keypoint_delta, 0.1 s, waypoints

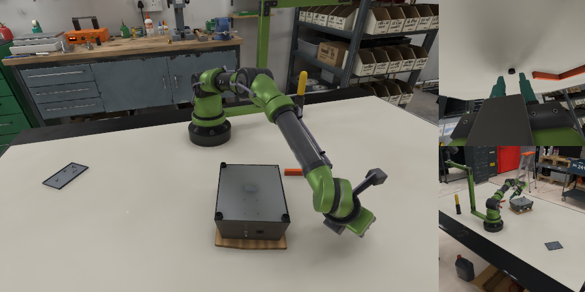R 291 467 368, 53 77 37, -57 0 82, 32. Camera 505, -2 56 83, 100 4 0

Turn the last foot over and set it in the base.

R505507504494501506502501493
